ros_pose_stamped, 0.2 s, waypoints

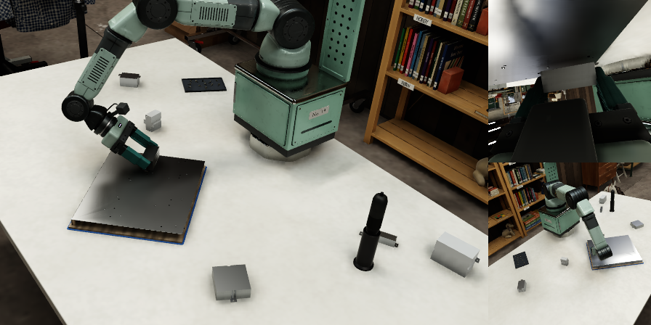R 412 -86 820, -58 57 -58, -70 -71 0, 74. Camera 1040 1033 1687, -54 -62 -57, -78 62 7
pose: {position: {x: 0.4124, y: -0.0859, z: 0.8197}, orientation: {x: -0.822, y: 0.339, z: 0.423, w: 0.174}}
gripper: {position: 0.0739}

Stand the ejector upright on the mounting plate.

pose: {position: {x: 0.4126, y: -0.0864, z: 0.8180}, orientation: {x: -0.822, y: 0.341, z: 0.421, w: 0.174}}
gripper: {position: 0.0639}
